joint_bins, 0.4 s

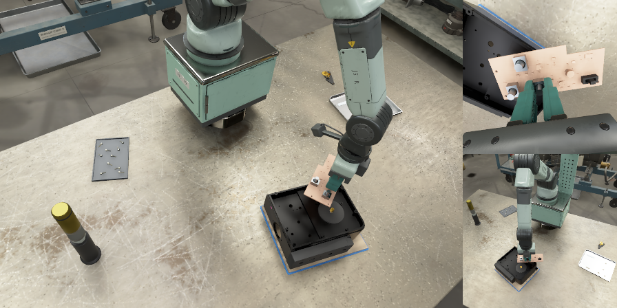R joints 0 45 10 108 -15 28 -6, 461 33 119, 0 0 -100, -45 89 0, 15. Camera 662 -489 829, -46 40 -80, 57 82 8

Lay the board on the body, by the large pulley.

144 141 107 91 162 148 172 0
